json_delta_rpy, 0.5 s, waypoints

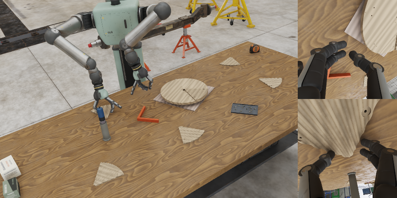R 582 -72 783, 37 16 -91, -16 98 10, 56, tips 0 -38 145, 23 37 147, 0 36 147, -23 102 129. L 474 198 875, 0 31 -95, 0 95 31, 5, tips 0 13 145, 23 -10 146, 0 -11 147, -23 -103 129. Base. Camera 2057 407 1801, -84 -11 -53, -6 99 -11

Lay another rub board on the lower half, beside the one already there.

{"right": {"position": {"x": -25.7, "y": 6.3, "z": 19.9}, "rotation": {"roll": -0.5, "pitch": 2.3, "yaw": 6.0}, "thumb": {"thumb_x": 0.0, "thumb_y": -0.3, "thumb_z": 0.3}, "index": {"index_x": 0.0, "index_y": -1.2, "index_z": -0.2}, "middle": {"middle_x": 0.0, "middle_y": -0.1, "middle_z": 0.1}, "ring": {"ring_x": 0.0, "ring_y": 0.5, "ring_z": -0.4}}, "left": {"position": {"x": 14.8, "y": -11.3, "z": -1.7}, "rotation": {"roll": -0.5, "pitch": 0.1, "yaw": -4.1}, "grip": 0.05, "thumb": {"thumb_x": 0.0, "thumb_y": 0.1, "thumb_z": 0.0}, "index": {"index_x": 0.0, "index_y": -0.3, "index_z": 0.1}, "middle": {"middle_x": 0.0, "middle_y": -0.1, "middle_z": -0.2}, "ring": {"ring_x": 0.0, "ring_y": 0.6, "ring_z": 0.3}}, "base": {"forward": -0.1, "left": 0.4, "turn_left": 0.0}}
